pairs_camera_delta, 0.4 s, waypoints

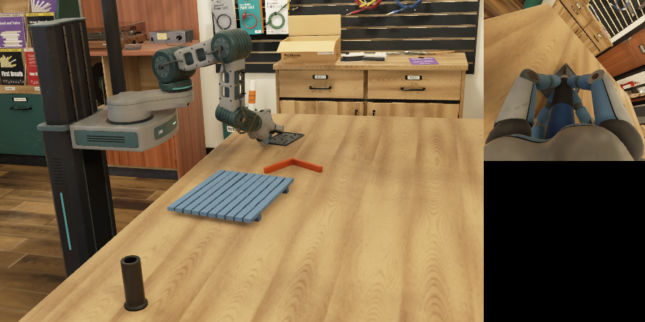R 102 -117 2127, 37 7 93, 92 8 -38, 25, tips 0 -22 156, 21 0 155, 0 21 156, -23 0 156. Base. Camera 1400, -5 -94 -32

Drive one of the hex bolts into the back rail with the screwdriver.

position x=-1 y=-2 z=+1 rotation rx=-9.9 ry=-2.1 rz=-24.5 grip=-15 thumb thumb_x=-1 thumb_y=+20 thumb_z=-10 index index_x=-31 index_y=-5 index_z=-20 middle middle_x=-4 middle_y=-28 middle_z=-17 ring ring_x=+35 ring_y=-5 ring_z=-24 | base forward=+0 left=+0 turn_left=+0.0
